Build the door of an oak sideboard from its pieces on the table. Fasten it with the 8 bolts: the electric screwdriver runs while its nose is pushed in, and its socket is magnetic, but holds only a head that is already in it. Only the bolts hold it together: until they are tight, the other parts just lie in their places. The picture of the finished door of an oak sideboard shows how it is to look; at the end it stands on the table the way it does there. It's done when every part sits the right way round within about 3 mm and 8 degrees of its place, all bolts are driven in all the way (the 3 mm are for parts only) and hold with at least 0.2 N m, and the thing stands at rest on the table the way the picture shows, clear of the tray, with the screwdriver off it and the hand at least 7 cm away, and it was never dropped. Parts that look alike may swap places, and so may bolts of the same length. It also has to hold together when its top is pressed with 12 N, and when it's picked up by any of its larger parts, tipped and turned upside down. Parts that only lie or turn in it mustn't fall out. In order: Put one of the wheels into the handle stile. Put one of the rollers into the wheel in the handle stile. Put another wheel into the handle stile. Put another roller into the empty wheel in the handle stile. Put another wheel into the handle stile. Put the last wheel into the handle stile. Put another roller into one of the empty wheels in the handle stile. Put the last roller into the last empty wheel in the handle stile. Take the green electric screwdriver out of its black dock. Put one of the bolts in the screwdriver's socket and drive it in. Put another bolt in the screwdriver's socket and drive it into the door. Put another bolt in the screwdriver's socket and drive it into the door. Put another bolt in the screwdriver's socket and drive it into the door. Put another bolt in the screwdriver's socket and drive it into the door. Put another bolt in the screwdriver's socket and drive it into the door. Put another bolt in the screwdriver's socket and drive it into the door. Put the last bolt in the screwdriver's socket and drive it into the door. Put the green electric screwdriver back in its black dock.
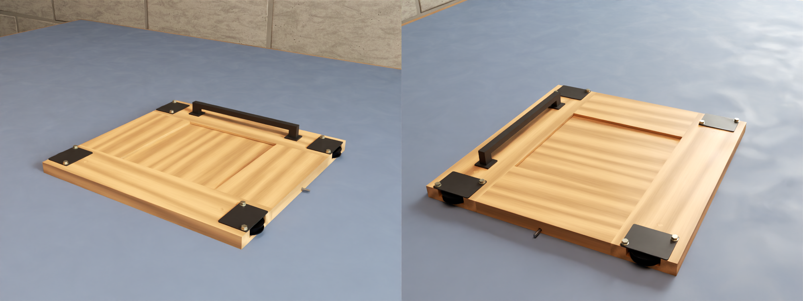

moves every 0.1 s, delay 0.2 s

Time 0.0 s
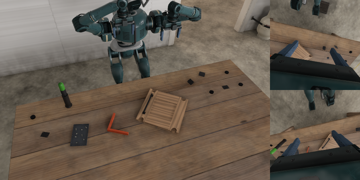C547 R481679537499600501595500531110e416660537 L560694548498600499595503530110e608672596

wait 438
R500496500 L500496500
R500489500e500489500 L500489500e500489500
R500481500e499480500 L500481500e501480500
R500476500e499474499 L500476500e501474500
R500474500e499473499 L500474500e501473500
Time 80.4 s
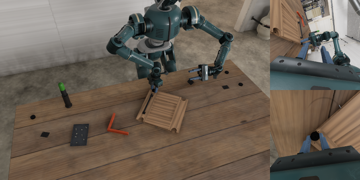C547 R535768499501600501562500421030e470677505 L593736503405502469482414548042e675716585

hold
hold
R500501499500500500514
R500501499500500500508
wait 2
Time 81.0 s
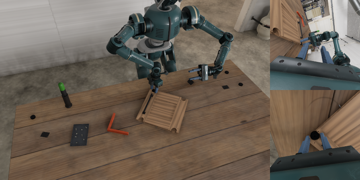C547 R535768498501600501562500421040e470677505 L593736503405502469482414548042e675716585

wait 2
R500499501
R500495501
R501488500
R501480500
R501478501
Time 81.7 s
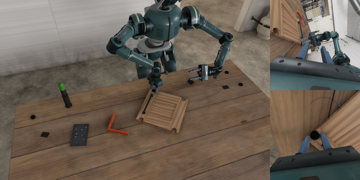C547 R534767498501600501562500421038e470677505 L593736503405502469482414548042e675716585

R500483501
R500489500
hold
R500499500
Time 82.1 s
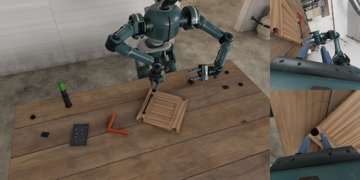C547 R535759499501600501562500421038e468673506 L593736503405502469482414548042e675716585

hold
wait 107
L500500500500500499500
L502498500501500497500
L506496501502500495500
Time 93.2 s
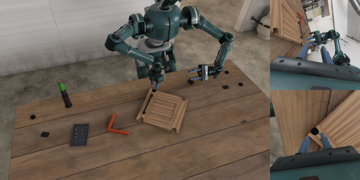C547 R535757499501600501562500421038e468673507 L593736503405502469482414548042e675716585

L510493503503500492500
L514491505504500488500
L518491506505500485500
R500499500500500500520 L522492507505500483500
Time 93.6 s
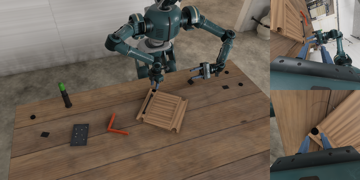C547 R535757499501600501562500421038e468673507 L596734504406513469474415545042e678711586

R504497501501501499500 L524494508505500482500
R510494504502501498500 L525495508506500482500
R519491507503501496500 L525497508506500482500
R529490509503502494500e514496496 L524498508506501482500
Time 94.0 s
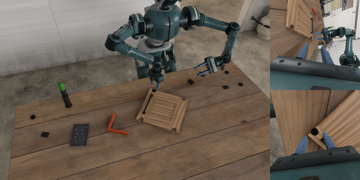C547 R536757499502600502561500421057e468673507 L606731507413539471452421538042e682697590

R538492512504503492500 L524498508506501482500
R544493515505502491500 L525499508506500482500
R547494516506502491500 L525499508506500482500
R547497515506503491500 L524501508506500483500e499482501
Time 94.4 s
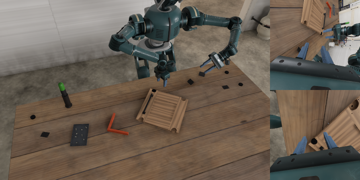C547 R550753504512599507558499419058e474672505 L618730511427564476432434532042e684688593

R547501515506503491500e528508492 L524501507505500482500
R546504515506503490500 L524501507505500482500
R546505515506503490500 L524501507506500482500
R545507514506502491500 L524503506506500482500
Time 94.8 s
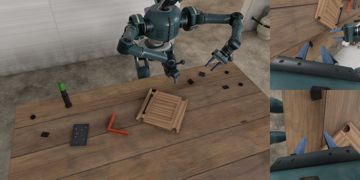C547 R571752511525596515555499417058e486675501 L629730514447583482416453527042e684680594

R545509514506502491500 L524503506506501482500
R541512514505503491500e526517499 L525505508506501482500
R535513512505502492500 L524506508506500483500
R528513510504502494500 L523507508506500483500
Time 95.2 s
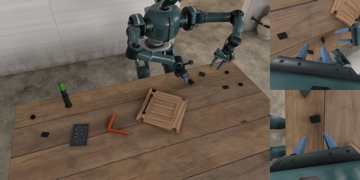C547 R591756517538590523552500415058e499683499 L640731517472595490406475524042e683675592

R519510507503501495500 L520507505505500484500
R511508505502501497500 L516509505504500486500
L510507503503500491500
L505504502502500495500
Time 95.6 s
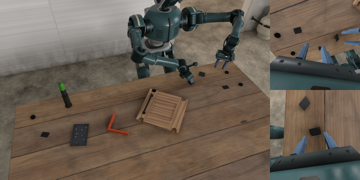C547 R602761521546585527550501413058e507690499 L650734521496600498403497522042e681673590

L502502501501500497500
hold
R500500500 L500500500
hold
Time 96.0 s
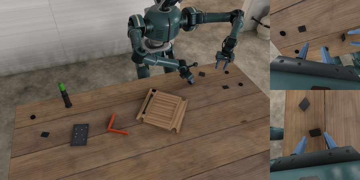C547 R602761521546584527549501413058e507691499 L652735521504600500403504522042e681672588

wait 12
R501501500
R503504501
R505508503
R508511505
R509512506500499499500
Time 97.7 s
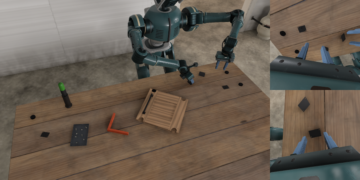C547 R603763522546584527549501413058e508691499 L652735521504600500403503522042e681672588

R508512505
R505509503
R502505501
R501503501
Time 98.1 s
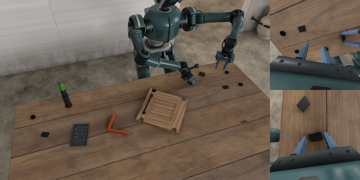C547 R607768524547584527550500414058e512695500 L652735521504600500403503522042e681672588

hold
hold
R500500500500500500476
hold
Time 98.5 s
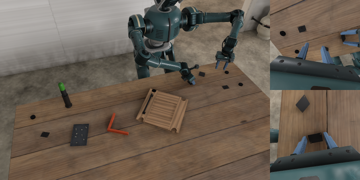C547 R607769524547584527550500413058e513696500 L652735521504600500403503522042e681672588

hold
hold
hold
hold
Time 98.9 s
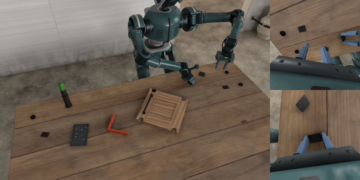C547 R607769524547584527550500413045e513696500 L652735521504600500403503522042e681672588

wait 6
R500499500 L501500501
R500497500 L504500504
R498494499 L508501509
R495489498499499501500 L513504514
R490484496497497502500 L518507519
R481481493495495503500 L523511524
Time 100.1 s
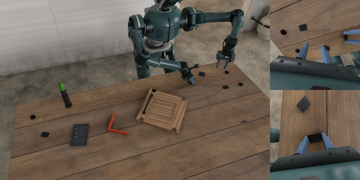C547 R606767524547584527550500414045e513695500 L655736524503600500403503522042e682673591

R472481489494493504500 L526515527
R465483486493491505500 L529520527
R460487484492490506500 L530523525
R456490483491490506500e471481501 L529524524
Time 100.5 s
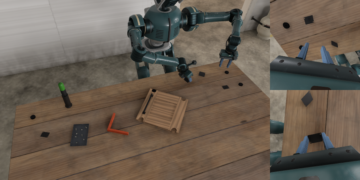C547 R596759520540588524558496418045e506688499 L665741535503600500403503522042e685678603

R456494483492490506500 L527523522
R457496483492490507500 L526525522
R458499483493489507500 L523526521
R458499484493489507500 L519524519
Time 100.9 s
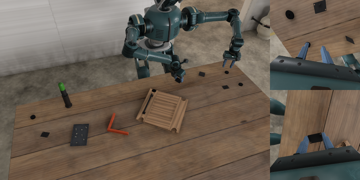C547 R577755513529594518570491429045e493680499 L678752545503600500403503522042e686684616

R456500484493489507500e475490507 L514519515
R455501483494489507500 L510514509
R455502481494489508500 L506509505
R456506481494489508500 L502504501
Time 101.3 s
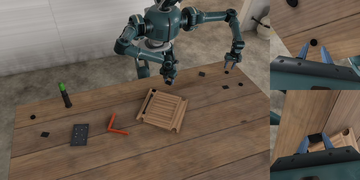C547 R556754504516598510583492445045e478676503 L686762553503600500403503522042e685688624

R459509482495490508500
R465510485495491507500e485499506 L500500500
R474510489496493505500
R483509494498495504500
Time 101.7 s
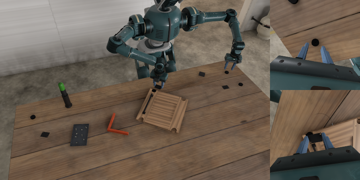C547 R540757497505600505590498457045e470676505 L686763553503600500403503522042e685688624

R490506498499497503500
R495502499
hold
hold
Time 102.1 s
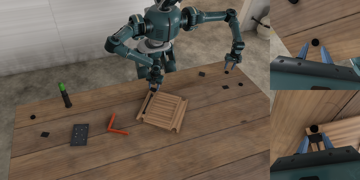C547 R533760494500600502593501464045e467676507 L686763553503600500403503522042e685688624

R501500500
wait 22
R500501501
R501502502
R502504503
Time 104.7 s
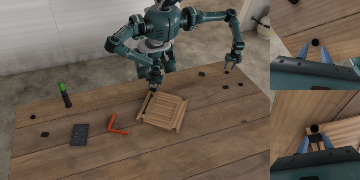C547 R533760494500600502593501464045e467676507 L686763553503600500403503522042e685688624

R503506505
R503508507
R502507506
R501506504
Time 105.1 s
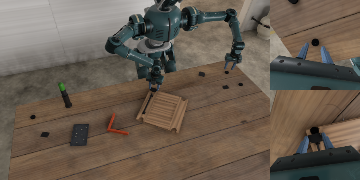C547 R534762496500600502593501464045e468677506 L686763553503600500403503522042e685688624

R501505502
R501504501
R500503500
hold
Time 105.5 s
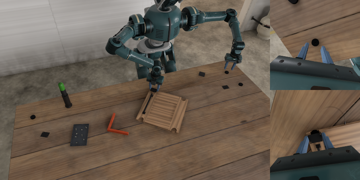C547 R534765498500600502593501464045e469678506 L686763553503600500403503522042e685688624

R500501500
R500501500
R500501500
hold
